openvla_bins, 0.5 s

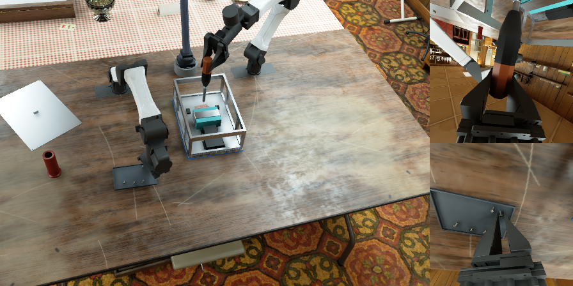R -240 83 1570, -10 62 77, 78 -43 45, 12. L -31 -283 1626, -61 75 -26, 79 52 -33, 34. Camera 2071, 9 -62 -78

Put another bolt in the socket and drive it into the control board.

127 128 130 129 128 129 42 127 133 132 128 128 128 81
